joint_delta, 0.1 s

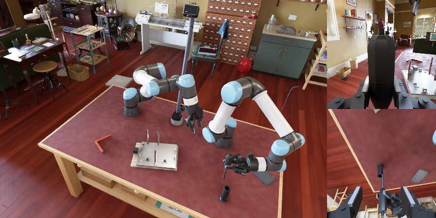R joints 48 36 36 90 81 -26, 463 281 431, 10 33 -94, -97 26 -1, 60. L joints -57 13 105 30 32 1, 513 502 283, 42 -91 -2, -91 -42 -1, 32. Camera 1371 488 1252, -72 -33 -61, -42 91 2

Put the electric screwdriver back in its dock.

R501501498499501501500 L504549446486501495490
